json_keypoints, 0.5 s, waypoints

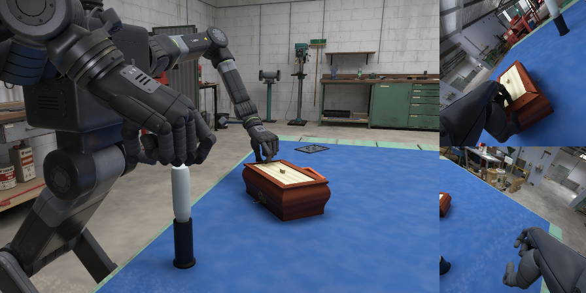R 389 -327 275, -4 25 -97, 98 18 0, 20, tips 17 23 107, 17 72 107, 6 44 74, -10 40 66, -22 39 59. L 362 333 85, 23 -17 -96, -64 72 -28, 8, tips 17 -31 106, 18 -62 107, 7 -45 63, -10 -43 56, -22 -42 52. Base. Camera 593 -684 401, -35 91 -24, 93 35 -1
{"right": {"points": [394.0, -357.7, 391.2, 369.3, -330.9, 275.1, 408.7, -323.8, 275.3], "thumb": [16.6, 22.6, 106.7], "index": [16.8, 71.6, 107.3], "middle": [6.5, 43.7, 74.4], "ring": [-9.6, 39.9, 65.6], "little": [-21.6, 38.9, 59.4]}, "left": {"points": [333.9, 352.7, 200.1, 353.3, 342.8, 81.3, 370.8, 323.0, 89.0], "thumb": [17.4, -30.9, 106.0], "index": [18.2, -62.1, 106.8], "middle": [6.7, -45.0, 63.4], "ring": [-9.7, -42.9, 56.4], "little": [-21.8, -41.6, 51.8]}, "base": [0.0, 0.0, 0.000]}

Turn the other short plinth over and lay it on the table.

{"right": {"points": [394.2, -357.7, 391.1, 369.5, -330.7, 275.1, 408.8, -323.7, 275.2], "thumb": [16.5, 22.6, 106.7], "index": [16.8, 70.7, 107.2], "middle": [6.5, 43.7, 73.7], "ring": [-9.6, 40.5, 65.3], "little": [-21.4, 38.7, 58.8]}, "left": {"points": [333.4, 352.5, 201.4, 353.7, 341.7, 83.0, 368.9, 324.4, 89.6], "thumb": [17.4, -32.6, 105.1], "index": [18.5, -57.3, 106.0], "middle": [6.7, -44.2, 63.6], "ring": [-9.8, -43.1, 56.2], "little": [-21.1, -40.8, 52.4]}, "base": [0.0, -0.1, 0.000]}
